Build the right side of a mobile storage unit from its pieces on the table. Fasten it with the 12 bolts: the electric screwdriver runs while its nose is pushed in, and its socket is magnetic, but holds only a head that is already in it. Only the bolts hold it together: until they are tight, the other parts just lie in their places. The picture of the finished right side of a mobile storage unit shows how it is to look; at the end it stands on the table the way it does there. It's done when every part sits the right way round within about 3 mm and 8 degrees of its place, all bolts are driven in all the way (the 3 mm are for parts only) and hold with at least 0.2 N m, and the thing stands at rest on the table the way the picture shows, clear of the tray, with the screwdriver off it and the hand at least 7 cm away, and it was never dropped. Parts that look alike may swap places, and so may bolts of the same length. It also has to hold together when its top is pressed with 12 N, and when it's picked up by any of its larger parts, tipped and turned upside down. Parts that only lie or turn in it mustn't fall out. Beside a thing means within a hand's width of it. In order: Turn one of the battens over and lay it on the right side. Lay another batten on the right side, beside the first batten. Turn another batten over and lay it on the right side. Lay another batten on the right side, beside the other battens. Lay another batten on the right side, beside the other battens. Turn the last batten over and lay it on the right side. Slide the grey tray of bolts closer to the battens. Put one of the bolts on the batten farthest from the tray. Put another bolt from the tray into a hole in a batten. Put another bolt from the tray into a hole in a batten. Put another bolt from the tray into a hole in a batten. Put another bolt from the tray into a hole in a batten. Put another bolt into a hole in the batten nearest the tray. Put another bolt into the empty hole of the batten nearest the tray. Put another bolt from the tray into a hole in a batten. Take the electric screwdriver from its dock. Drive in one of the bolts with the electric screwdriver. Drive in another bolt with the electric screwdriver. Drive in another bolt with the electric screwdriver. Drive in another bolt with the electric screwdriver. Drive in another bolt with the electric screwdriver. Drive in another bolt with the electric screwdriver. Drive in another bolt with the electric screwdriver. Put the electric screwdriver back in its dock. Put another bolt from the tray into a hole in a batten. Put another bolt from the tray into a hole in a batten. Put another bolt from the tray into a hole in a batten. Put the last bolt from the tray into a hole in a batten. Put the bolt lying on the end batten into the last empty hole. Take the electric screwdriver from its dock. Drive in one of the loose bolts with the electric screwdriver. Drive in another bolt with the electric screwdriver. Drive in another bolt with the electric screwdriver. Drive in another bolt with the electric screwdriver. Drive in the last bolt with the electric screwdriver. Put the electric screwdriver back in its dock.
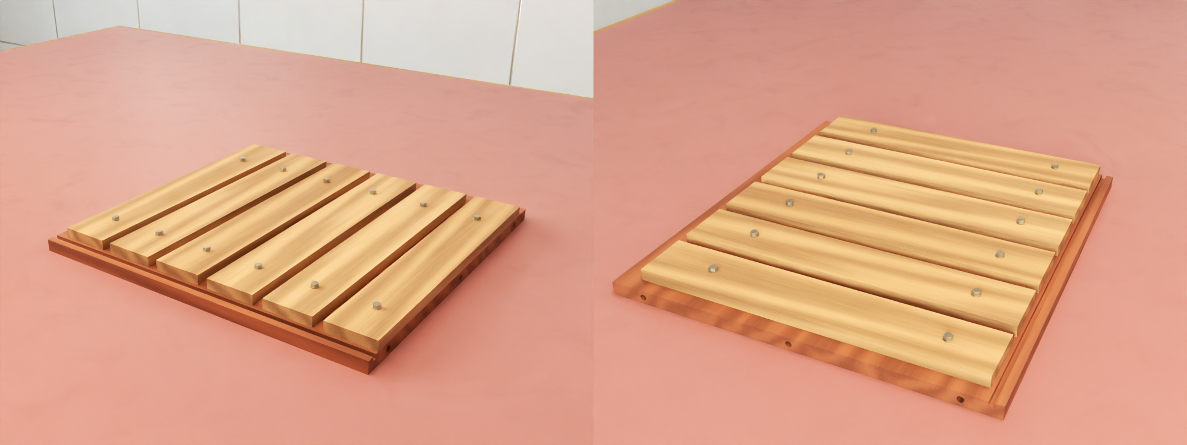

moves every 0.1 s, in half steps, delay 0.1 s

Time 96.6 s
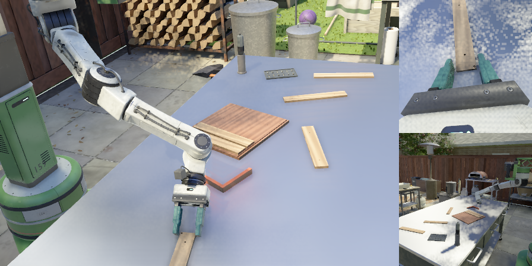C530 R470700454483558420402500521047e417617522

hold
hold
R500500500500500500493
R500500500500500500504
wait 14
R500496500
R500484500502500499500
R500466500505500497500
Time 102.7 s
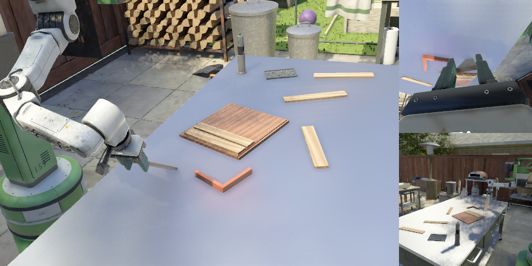C530 R438668486512592538404500530042e362612508

R487604453449500515500
R491602464457500513500
R495590478471500508500
R498576487482500505500
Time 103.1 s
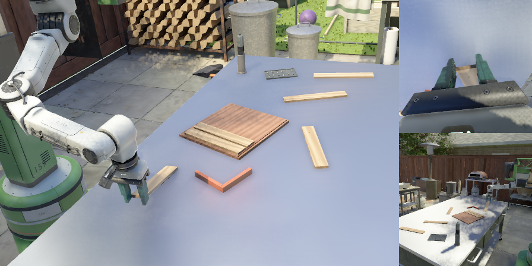C530 R435689476502600507405499530042e362614509

R499562494490500503500
R501550497
R502534499
R500524500497500499516
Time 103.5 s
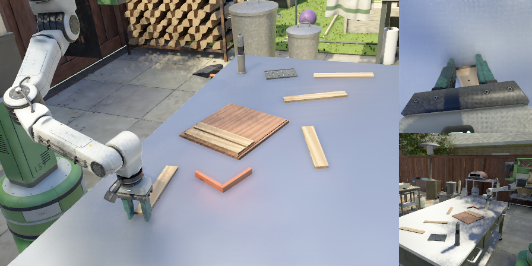C530 R435701475500600501405500530042e364619510

R500512500
R498504501500500500500
hold
hold
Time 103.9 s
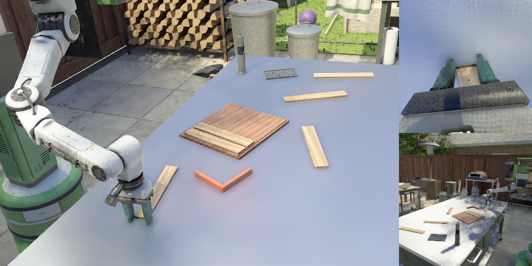C530 R435703475500600501404500530051e365621511

hold
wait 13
R501498502
R505492509
R507486523
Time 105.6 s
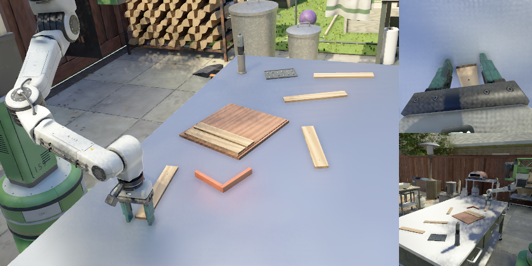C530 R436703476500600501405500530058e365621511

R515486546
R520492571
R526496581
R526498581
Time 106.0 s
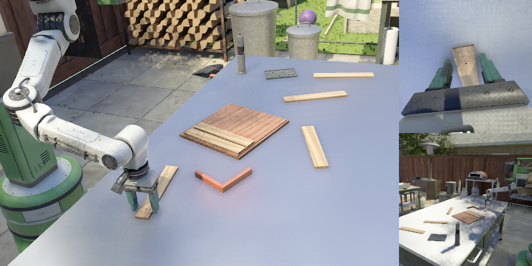C530 R440701489500600500405500530058e363621511

R523500571
R516502559
R512504541
R508506525
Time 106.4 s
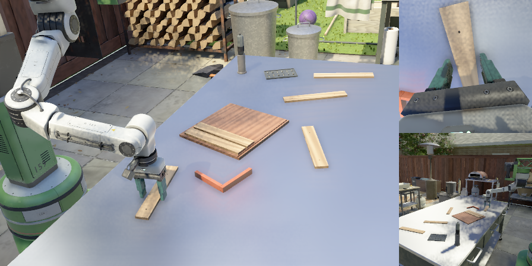C530 R443701500500600500405500530058e364621511

R504506512
hold
hold
R500498500500500500480
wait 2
R500500500
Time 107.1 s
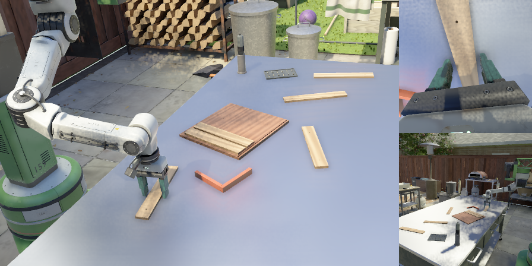C530 R444702502500600501405500530058e365622511

hold
hold
hold
R500500500500500500493
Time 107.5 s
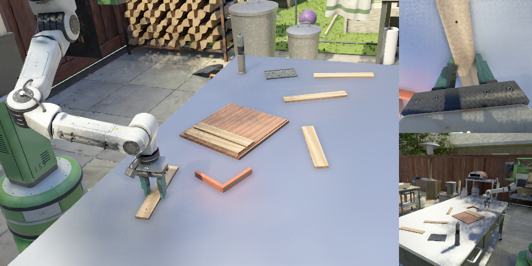C530 R444702502500600501405500530042e365622511

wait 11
R500496500
R500482500
R503466505500498500500
R515452521500492500500
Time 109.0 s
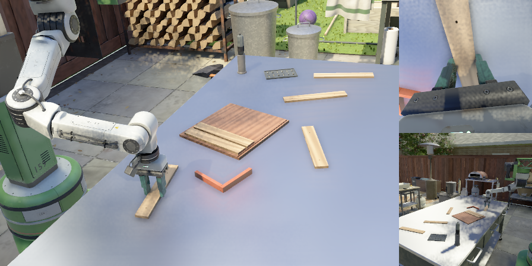C530 R444700503500600501404500530042e365621511

R532448540501486502500e525482492
R550456562501478502500
R561470577501470502500
R567482583501468502500
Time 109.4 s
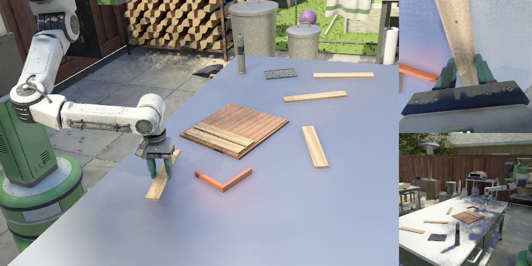C530 R452691512499600501402499518042e369618509

R569490584502468504500
R569496584501468502500
R568498585501468502500
R568500585501468502500
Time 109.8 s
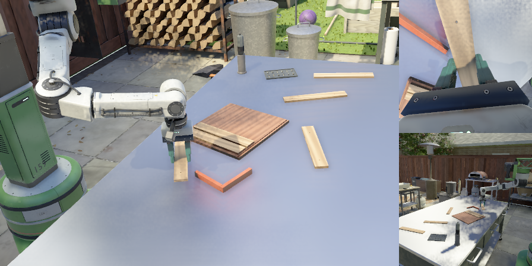C530 R466689530497600501400497494042e387616510

R569500584499468503500
R568498582498468501500
R567498583500468500500
R567498583501468502500
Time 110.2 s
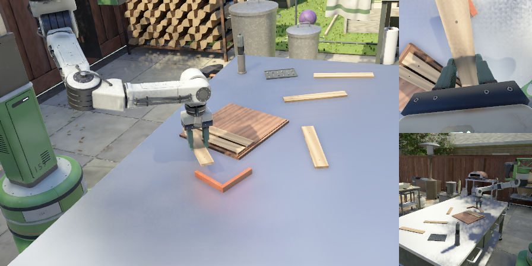C530 R481689547495600499404495471042e406616516

R568498585499468503500
R568496585498468501500
R567498583498468501500
R568500580498470501500
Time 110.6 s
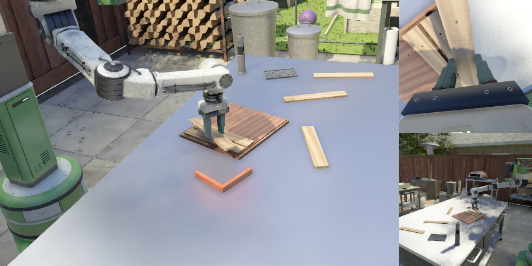C530 R495689565494600498414493449042e425615526

R565502579498470501500
R559504571500472500500
R549506561500476500500
R538508548500482500500
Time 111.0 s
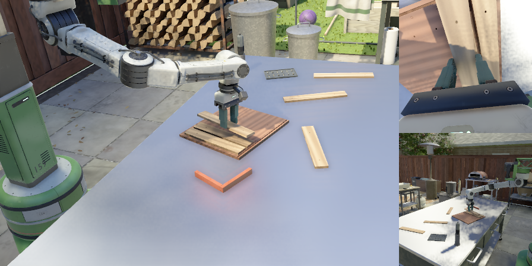C530 R508690580493600496427492433042e441614541

R527510536500488500500
R516514519499494498500
R507516505
hold
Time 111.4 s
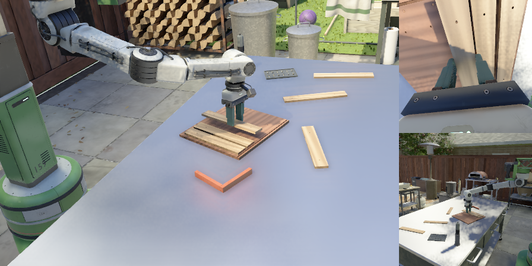C530 R513692587494600494432492427042e447615550

hold
hold
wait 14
R498506501
R499516503499498503500
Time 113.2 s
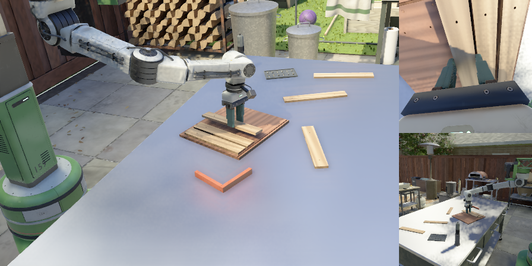C530 R513693586494600494432492427042e447615550

R501522502
R500524500
R501520497
R502514499
